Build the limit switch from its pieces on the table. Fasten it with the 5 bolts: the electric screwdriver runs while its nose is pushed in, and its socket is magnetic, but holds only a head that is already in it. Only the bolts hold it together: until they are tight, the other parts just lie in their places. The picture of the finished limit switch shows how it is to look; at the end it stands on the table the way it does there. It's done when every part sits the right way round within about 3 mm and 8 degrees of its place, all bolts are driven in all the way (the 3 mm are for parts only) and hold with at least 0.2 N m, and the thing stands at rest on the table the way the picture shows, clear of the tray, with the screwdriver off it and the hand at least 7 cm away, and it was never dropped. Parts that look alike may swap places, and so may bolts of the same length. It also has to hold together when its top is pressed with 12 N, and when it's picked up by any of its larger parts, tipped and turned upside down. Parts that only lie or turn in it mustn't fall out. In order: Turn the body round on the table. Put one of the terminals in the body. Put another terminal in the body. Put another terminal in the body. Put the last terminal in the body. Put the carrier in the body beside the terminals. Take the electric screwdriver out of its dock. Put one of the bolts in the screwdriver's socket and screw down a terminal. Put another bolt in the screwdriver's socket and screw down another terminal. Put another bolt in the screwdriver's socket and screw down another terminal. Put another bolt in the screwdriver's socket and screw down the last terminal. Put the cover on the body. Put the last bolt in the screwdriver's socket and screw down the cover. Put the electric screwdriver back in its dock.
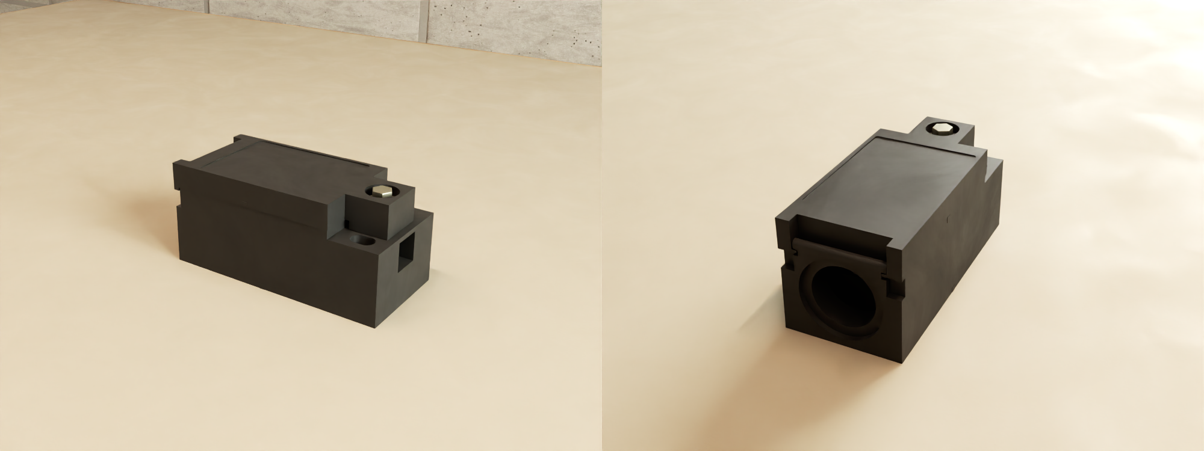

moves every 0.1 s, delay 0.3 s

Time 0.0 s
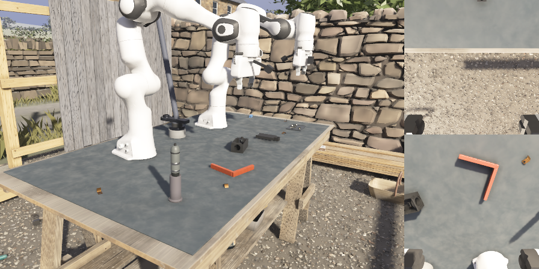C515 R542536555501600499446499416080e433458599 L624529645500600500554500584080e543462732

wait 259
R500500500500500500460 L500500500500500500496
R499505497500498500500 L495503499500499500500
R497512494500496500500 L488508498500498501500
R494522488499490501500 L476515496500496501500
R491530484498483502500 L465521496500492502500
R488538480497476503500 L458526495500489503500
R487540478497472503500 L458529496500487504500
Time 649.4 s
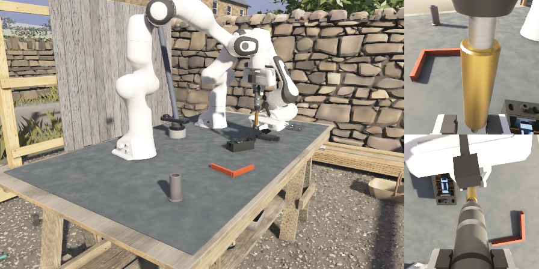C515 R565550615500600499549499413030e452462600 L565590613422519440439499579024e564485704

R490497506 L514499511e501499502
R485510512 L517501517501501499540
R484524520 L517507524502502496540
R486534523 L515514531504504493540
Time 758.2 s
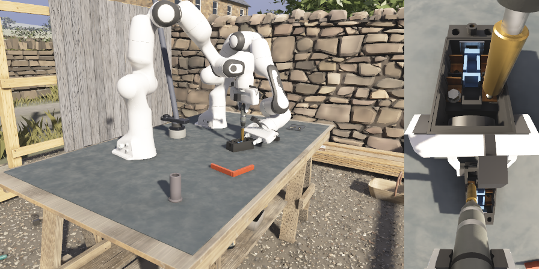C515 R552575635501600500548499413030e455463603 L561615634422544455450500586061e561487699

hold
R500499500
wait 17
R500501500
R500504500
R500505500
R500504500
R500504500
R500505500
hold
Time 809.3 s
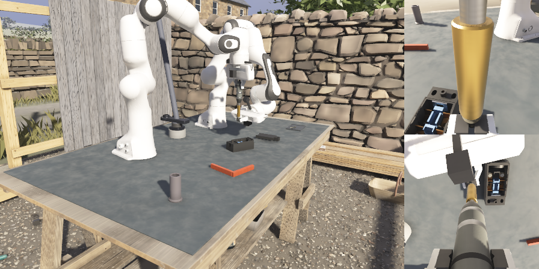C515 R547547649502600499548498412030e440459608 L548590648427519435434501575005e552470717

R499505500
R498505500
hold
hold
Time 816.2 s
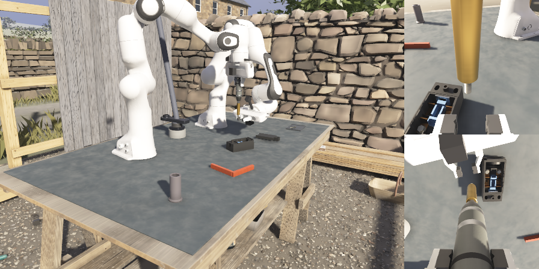C515 R546544645502600499548498413030e437459608 L552589650427520435434501575024e553470718

R510533466 L517532473508510489531
R509535474500500501500 L506533471508509490500
R507534482 L499530474506507492500
R504527490 L495524481504504495500
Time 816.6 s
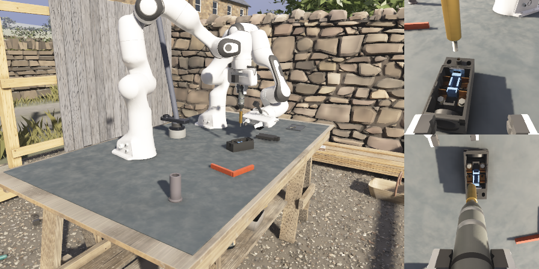C515 R549553630502600499548498413030e438459607 L563598646423532445442501582067e559475713

R502518496500500499500 L494516487502502497500
L496508494500500498500
R500502500
hold
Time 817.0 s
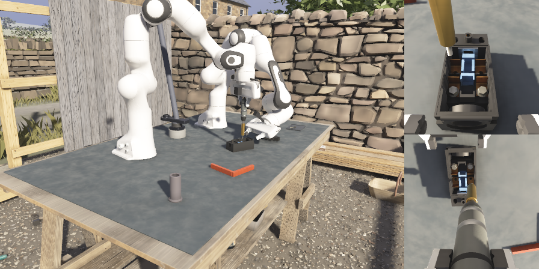C515 R551567623501600499549499413030e447461603 L563610636422543455450499587076e561484702

hold
hold
hold
hold
hold
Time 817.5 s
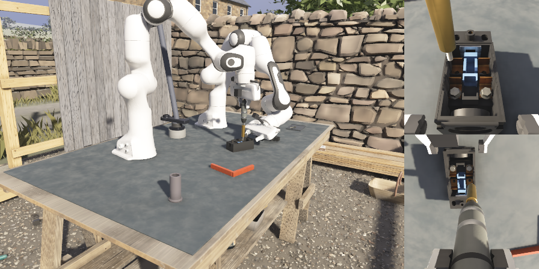C515 R551567623502600500549499413030e448461603 L563611635422544455450500587076e561485702

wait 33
L499501499
L496502498
L492504496
L489506494
L488507492
L488507492
L490506493
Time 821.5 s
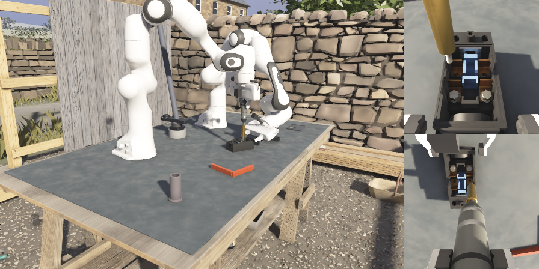C515 R551567623502600500549499413030e448461603 L561611635422544455450500587076e560485701

L494504496
L497501498
hold
L499500500501500500500
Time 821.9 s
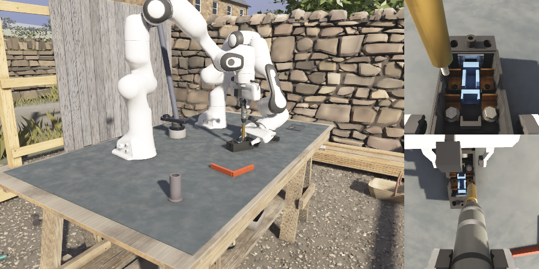C515 R551567623502600499549499413030e448461603 L556614632422544455450500587076e560487699

hold
L500500500500500500460
L500500500500500500460
L500500500500500500460
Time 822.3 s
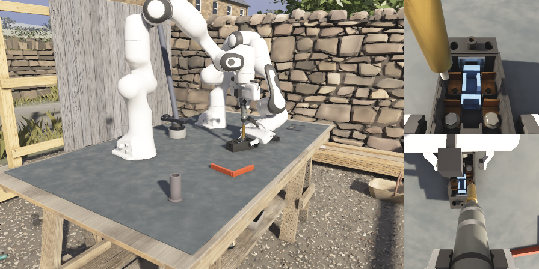C515 R551567623502600500549499413030e448461603 L556615631422544455450500587076e559487699

L500500500500500500460
L500500500500500500490
L500500500500500500490
L500500500500500500490
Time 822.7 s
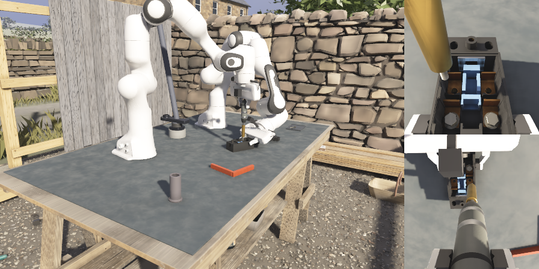C515 R551567623502600500549499413030e448461603 L555615631422544455450500587061e559487699

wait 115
R500501500
R500503500
R500507500500500501500
R499510501
R498513502
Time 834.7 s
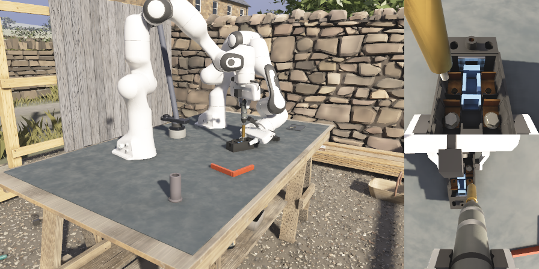C515 R551568623502600500549499413030e448461603 L556615631422544455450500587061e559487699

R498512501
R499509500
R500505500
hold
